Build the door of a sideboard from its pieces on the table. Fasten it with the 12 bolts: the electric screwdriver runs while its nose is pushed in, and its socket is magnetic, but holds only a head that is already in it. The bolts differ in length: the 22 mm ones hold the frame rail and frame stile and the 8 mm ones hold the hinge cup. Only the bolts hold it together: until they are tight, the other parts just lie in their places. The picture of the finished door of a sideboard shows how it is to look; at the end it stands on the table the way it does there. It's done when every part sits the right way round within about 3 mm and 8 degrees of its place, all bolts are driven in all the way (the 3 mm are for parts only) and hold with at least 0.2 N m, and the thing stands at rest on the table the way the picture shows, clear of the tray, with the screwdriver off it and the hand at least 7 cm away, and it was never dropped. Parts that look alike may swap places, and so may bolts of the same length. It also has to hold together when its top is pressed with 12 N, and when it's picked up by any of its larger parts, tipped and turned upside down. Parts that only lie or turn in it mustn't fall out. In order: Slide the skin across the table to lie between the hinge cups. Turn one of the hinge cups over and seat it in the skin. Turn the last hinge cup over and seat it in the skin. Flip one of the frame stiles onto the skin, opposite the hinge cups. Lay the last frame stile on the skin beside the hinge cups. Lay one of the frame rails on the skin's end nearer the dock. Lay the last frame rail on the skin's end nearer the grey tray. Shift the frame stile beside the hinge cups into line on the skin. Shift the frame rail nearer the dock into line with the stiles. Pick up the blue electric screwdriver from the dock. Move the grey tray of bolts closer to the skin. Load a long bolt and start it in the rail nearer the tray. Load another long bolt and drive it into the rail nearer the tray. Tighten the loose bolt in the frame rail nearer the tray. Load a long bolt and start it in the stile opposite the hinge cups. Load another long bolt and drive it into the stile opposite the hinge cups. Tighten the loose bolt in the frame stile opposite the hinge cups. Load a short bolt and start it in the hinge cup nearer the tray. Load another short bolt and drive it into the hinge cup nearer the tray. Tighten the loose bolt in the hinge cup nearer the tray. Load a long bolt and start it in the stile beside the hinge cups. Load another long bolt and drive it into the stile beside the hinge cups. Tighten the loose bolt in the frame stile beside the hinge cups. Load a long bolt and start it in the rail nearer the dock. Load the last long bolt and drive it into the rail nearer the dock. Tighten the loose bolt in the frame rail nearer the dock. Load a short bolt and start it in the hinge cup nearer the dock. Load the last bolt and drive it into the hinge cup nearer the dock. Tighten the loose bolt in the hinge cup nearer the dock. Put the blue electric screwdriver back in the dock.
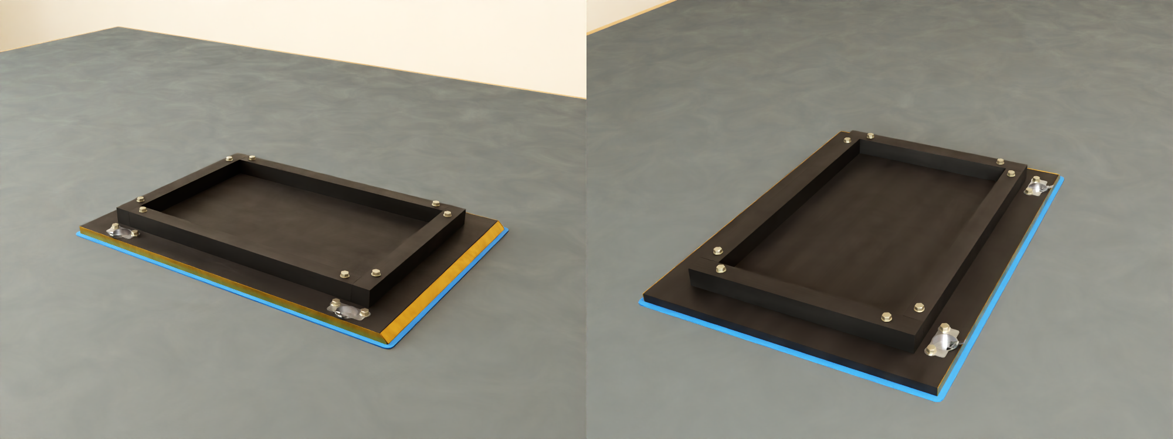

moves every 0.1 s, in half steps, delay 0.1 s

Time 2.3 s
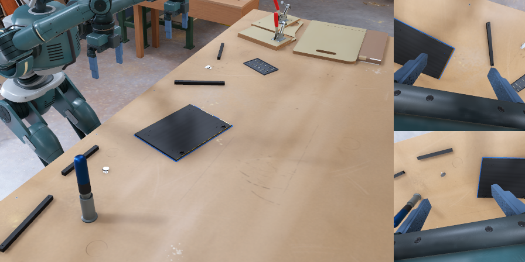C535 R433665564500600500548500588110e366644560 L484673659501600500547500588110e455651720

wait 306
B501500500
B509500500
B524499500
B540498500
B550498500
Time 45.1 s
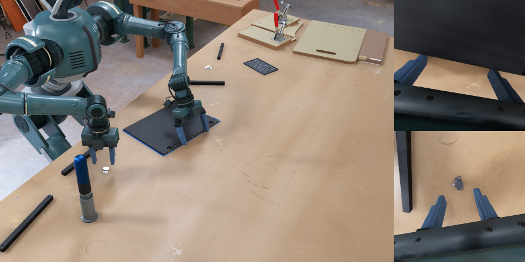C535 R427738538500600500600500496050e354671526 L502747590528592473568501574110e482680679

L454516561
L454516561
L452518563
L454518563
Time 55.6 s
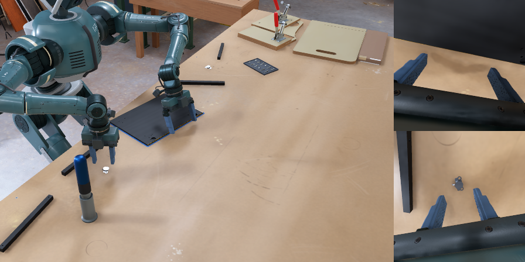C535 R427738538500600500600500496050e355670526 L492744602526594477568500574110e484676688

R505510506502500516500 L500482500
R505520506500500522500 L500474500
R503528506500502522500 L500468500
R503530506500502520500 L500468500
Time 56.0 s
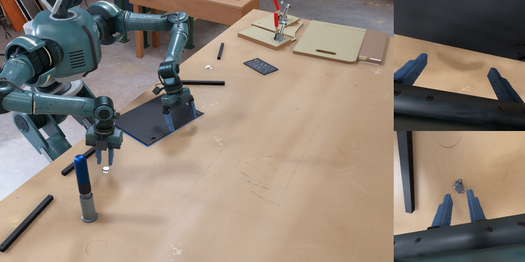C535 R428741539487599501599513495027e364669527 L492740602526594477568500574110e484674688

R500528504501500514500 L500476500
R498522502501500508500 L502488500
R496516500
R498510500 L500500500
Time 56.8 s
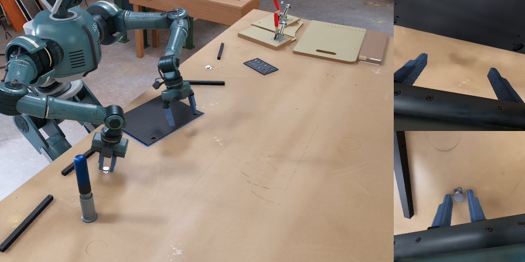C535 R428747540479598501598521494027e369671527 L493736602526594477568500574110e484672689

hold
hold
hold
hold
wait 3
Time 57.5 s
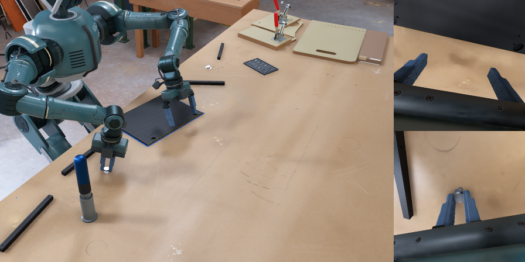C535 R428747540479598501598521494017e369671527 L493736602526594477568500574110e484672689

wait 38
R498500500 L498496500500500500460
R498494500 L498492500498502498460
R498482502500500502500 L496486500496504498460
R501468506502502504500 L492478503492504497460
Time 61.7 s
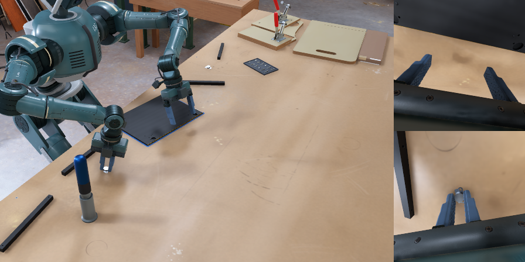C535 R428745540478598501597522494017e369671527 L492734602526593475569500573087e484671690

R500458518507506509500 L488470503490506497460
R498448536514510519500 L484464506487508495466
R496442555519516528500e540478514 L485460508487510495500
R493440571526522538500 L485460508487510495500
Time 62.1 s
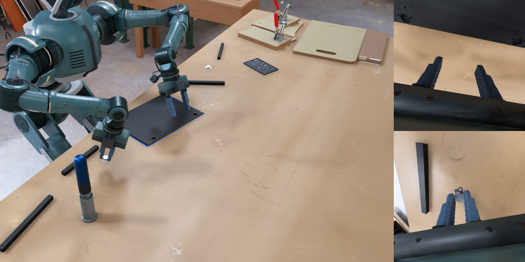C535 R427735547467593512593535489017e373667529 L489727603527590465573504569051e485669696

R492438581531524543500 L484460506487508495500
R494438583531526545500 L484460506487508495500
R501440584531526545500 L483460508487510495500
R508444582533526547500 L483460506485510495500
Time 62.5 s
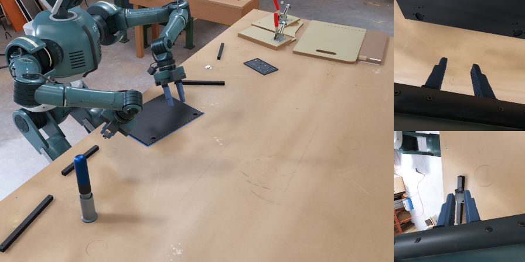C535 R426721565444573540574565484017e384667533 L486718605528585455577508563044e485667703

R518448577533526547500e551514523 L481462506483510496500
R527452570533528545500 L481462506483512494500
R535454567533528545500 L479462508483512494500e496490535
R539456562533528545500 L479462508483512494500
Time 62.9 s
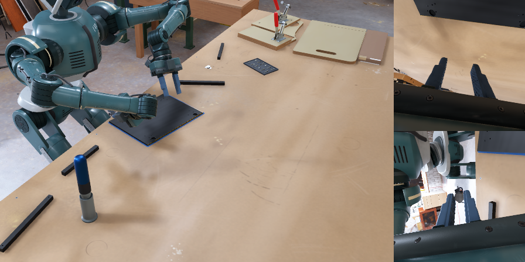C535 R432711580435539566545589491017e395671538 L481709606527577443583512555044e484665711

R543458562533526545500e536530522 L479462508483512494500
R548460557533526545500 L479462508483512494500
R560466552533528547500 L477466510483512494500
R569470545533528547500 L475468511481514494500
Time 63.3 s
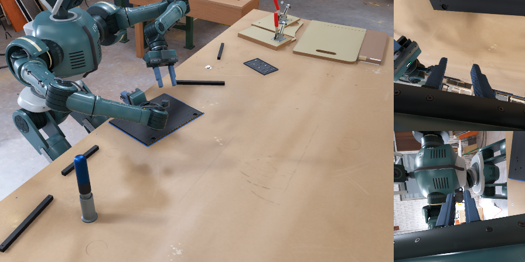C535 R443702593444500583512599509017e403679542 L477701608525568431588514546044e483665718

R577476542533528545500e531546527 L475472511481514494500
R582480540531528545500 L475474511481514494500
R580484534529526543500 L475474509481512494500
R573486529528524537500 L479478508483512494500
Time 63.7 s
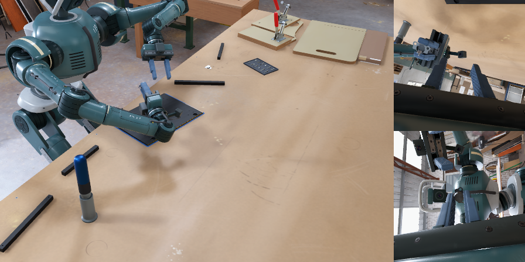C535 R460698601466465587483593531017e409689548 L471695610521556420593515535044e481668726

R557490522521518530500 L483484508487510495500e494502525
R540494516514514523500 L488488505492506497500
R523496510507508511500 L494494503494504499500
R510500503502504504500 L498500500
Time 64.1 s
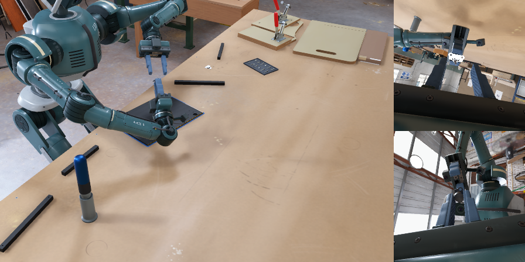C535 R469696605482450585472585544017e410693551 L468693612518550415595515529044e480669730

hold
hold
R500500500500500500500
R500500500
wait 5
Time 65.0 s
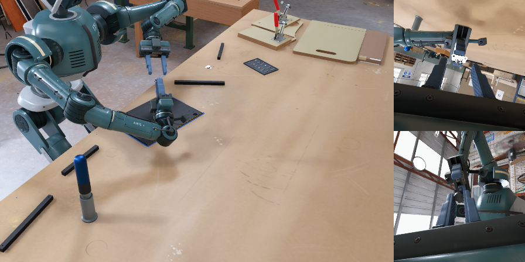C535 R469696605483450585472585545017e410693551 L468693612518550415595515528044e480669730

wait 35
L500500498
L500502496
L501506492
L503510488498500500500
L502512484
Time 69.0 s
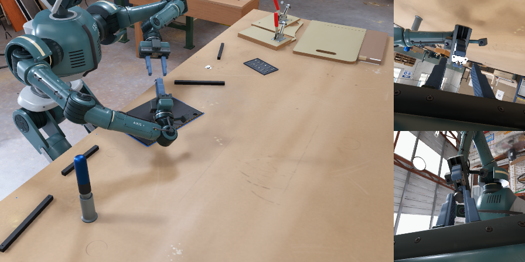C535 R469696605483450585472585545017e410693551 L469694610518549415595515528044e481670729

L502514482498500498500
L504510481
L503508486
L501506492
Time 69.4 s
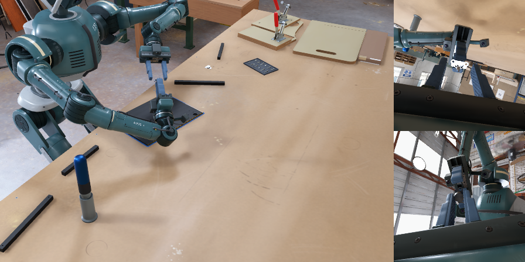C535 R469696605483450585472585545017e410693551 L469696606518548414595514528044e482672725

L502504496
hold
L500500498
hold
hold
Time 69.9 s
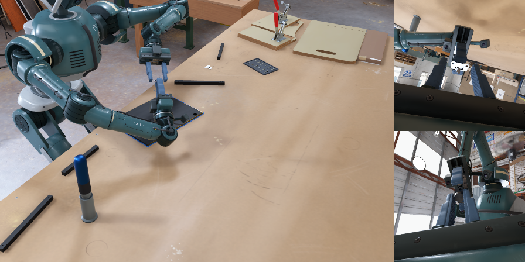C535 R469696605483450585472585545017e410693551 L469696605518548414595514528044e483672724

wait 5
L500500500500500500460
L500500500500500500460
L500500500500500500461
hold
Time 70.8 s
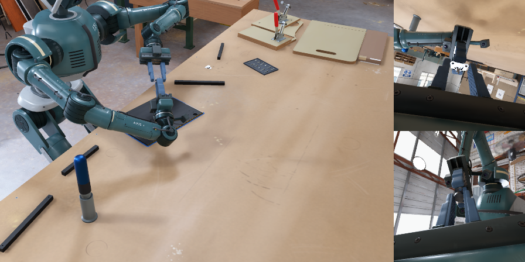C535 R469696605483450585472585545017e410693551 L469696605518548414595514528032e483672724

hold
hold
L492498497498504502500
R498498502500500500500 L504502500500500500500
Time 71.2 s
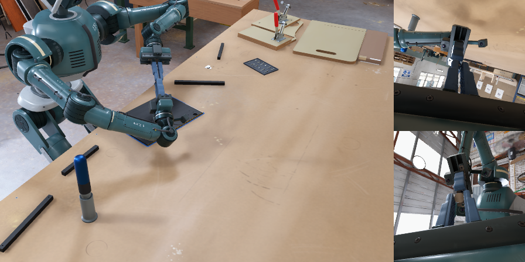C535 R469696603483450585473585545018e410694551 L469696606518548414595515528002e482672725

hold
hold
hold
hold
hold
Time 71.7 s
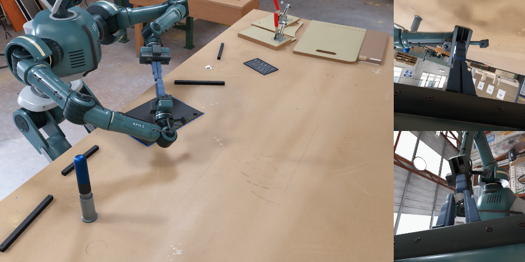C535 R469696603483450585473585545017e410694551 L469696606517548414595515527001e482672725

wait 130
L512502499502494498540
L512502499502494498540
L510502497502496500540
L502502498500498500532
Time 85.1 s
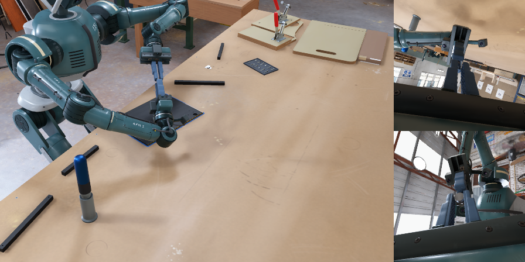C535 R469696604483450585472585545017e410693551 L470696606519548415595514529017e482672725

L500502500
hold
hold
hold
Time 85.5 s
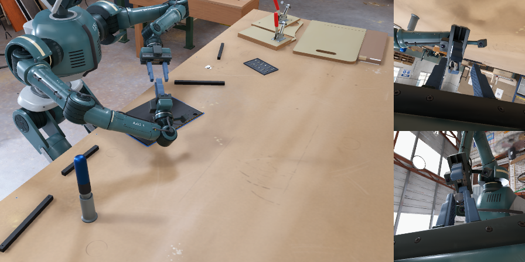C535 R469696604482450585472585545017e410693551 L470697606520548415595514530044e482672725

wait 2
L500498502
L500496504
L499494508
L496490517
L494486525
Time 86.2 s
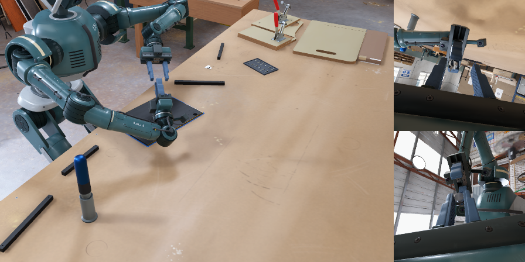C535 R469696604482450585472585545017e410693551 L470696607520548415595514530044e482671727

L494486525
L496490519
L497494512
hold
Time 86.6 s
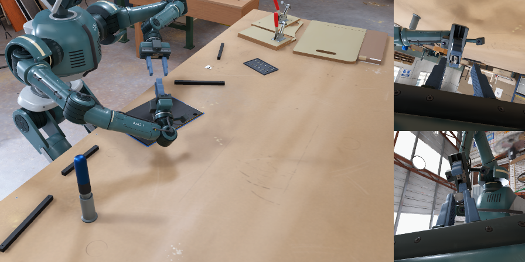C535 R469696604482450585472585545017e410693551 L469693612520548415595514530044e480670731

hold
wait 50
R500502500
R500506502496500504500
R501512506489502511500
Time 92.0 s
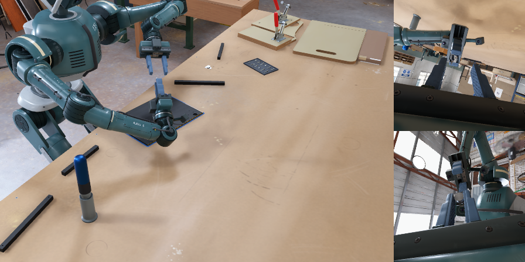C535 R469696604482450585472585544017e410693551 L469693612520548415595514530044e480670731

R501520512480504520500
R502528516473506529500
R502538520466510538500
R502544522460510542500e475448470
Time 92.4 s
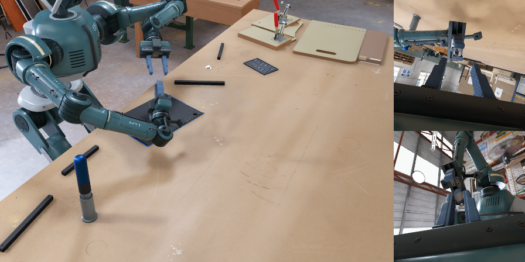C535 R469701607493462592458585532017e405688545 L469693612520548415595514529044e480670731

R500546520458510542500 Le500496500
R500548520458510544500e482444484
R498548520458510544500e480458486
R498554518458510544500e483466490 L500502500
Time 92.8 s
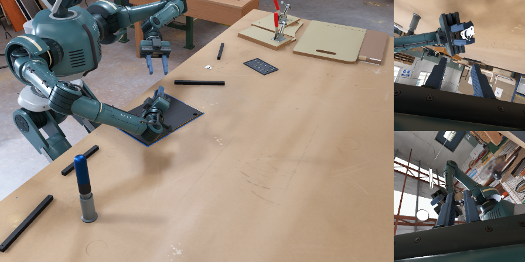C535 R469711612508492599433573512017e401677541 L469693612520548415595514530044e480670731

R498550518458510544500e489462495
R496546517456510543500e498460502
R494550517458510542500e505462510
R495550515458510544500e514460519
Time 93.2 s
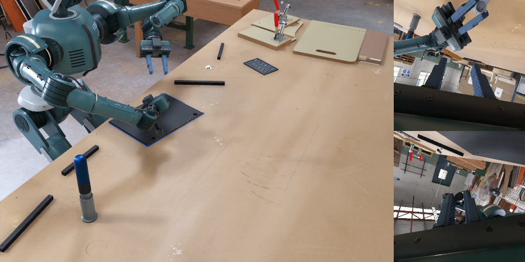C535 R468722615513527596413549498017e400669541 L469693612520548415595514529044e480670731

R493546515458510544500e523458528
R491546513458510544500e528464533
R491546513462510540500e530474535
R493542511467508534500e530482535
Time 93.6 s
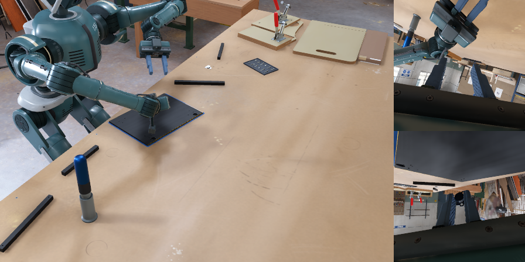C535 R467732618506557582402518495017e406662548 L469693612520548415595514530044e480670731

R495538507478506524500
R496532504486504518500e518508516
R498528502493502509500
R498522500
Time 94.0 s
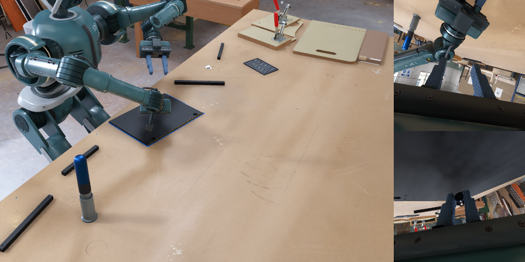C535 R466740620498569572400500497017e410663552 L469693612520548415595514530044e480670731

R500516498
R500510498500500500500
R500506500
R500504500
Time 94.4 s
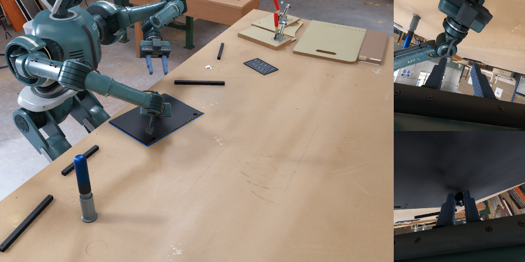C535 R466743620498569572400500497017e410664552 L469693612520548415595514530044e480670731

R500504500
hold
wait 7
R500504500498500500527
hold
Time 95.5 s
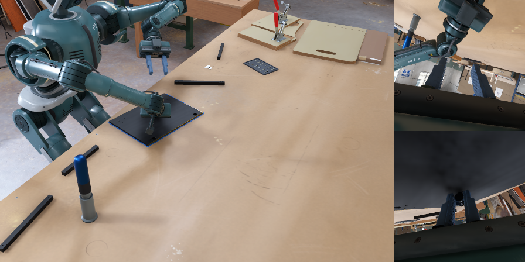C535 R466743620498569572400500497017e410665552 L469693612520548415595514530044e480670731

R500502502
hold
hold
hold
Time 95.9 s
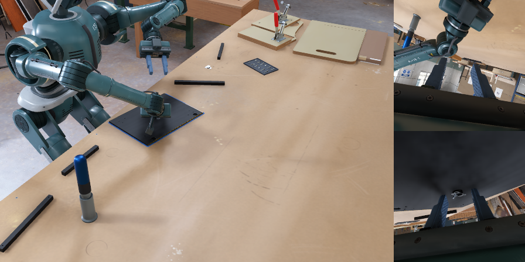C535 R466744620498570572400500497044e411664552 L469693612520548415595514530044e480670731

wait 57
L500500500500500500506
R500496498 L500504500502498502500
R500490496 L500510502507494505500
R499480492 L502518502515486513500
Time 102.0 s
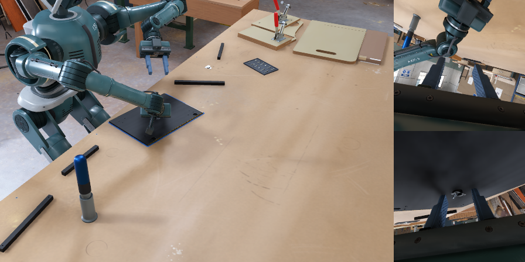C535 R466743619498570572400500497044e410664552 L469693612520549415594515531050e480670730

R499470488 L502526504522478518500
R496460476e476482482 L503536506529470523500
R490450463 L503544508533466529500
R485444447e456478466 L501550506537464530500
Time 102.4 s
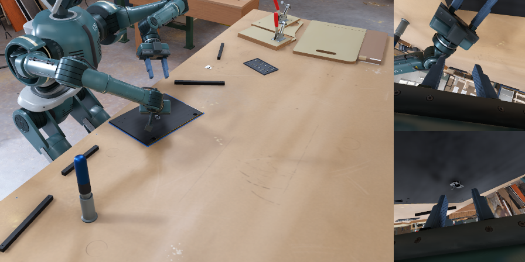C535 R465736616498570572400500497044e405660549 L470700614525567430584521550050e482666721

R479442436 L499554508537462530500
R474446426e441492458 L497562508537462530500
R472450420 L497566510537462532500
R471458416 L497570508537462532500
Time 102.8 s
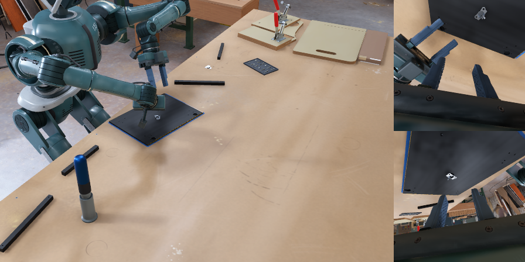C535 R460724601498570572400500498044e393657540 L469713615523588458561520577050e484664706

R471464414e444508466 L495572509537464530500
R471474411 L495570509535466529500
R469484409 L495564509531468525500
R469490417 L495550507524476520500
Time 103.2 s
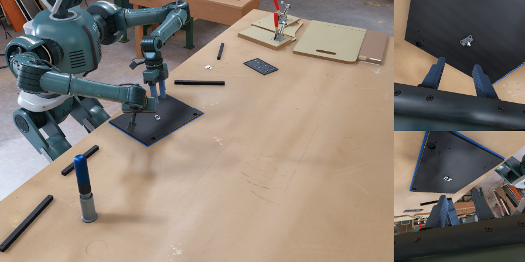C535 R454717582498570572400500498044e381658534 L468728617509599488534508594050e484669694

R472496424 L496534504516484514500e497510474
R480500442e474518487 L498518502509490507500
R486500461
R492502479 L500502500
